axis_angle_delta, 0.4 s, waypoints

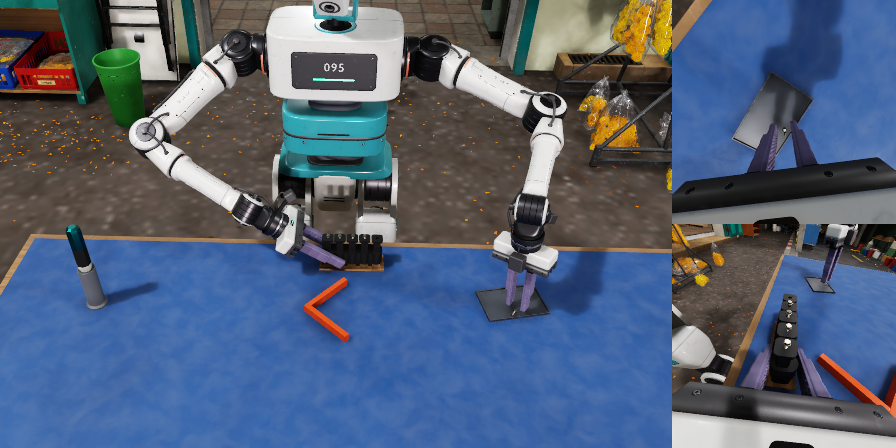R 374 25 27, -2 84 -55, 100 2 0, 41. L 514 442 31, 6 7 -100, 60 79 10, 24. Base. Camera 1529 54 1082, -77 -2 -64, -4 100 1

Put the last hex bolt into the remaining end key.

right position: 0.0 0.0 0.0; gripper: 0.1
left position: 0.3 -0.1 -1.7; rotation: -0.08 0.02 -1.00 0.5; gripper: 1.5
base: 0.0 0.0 0.0
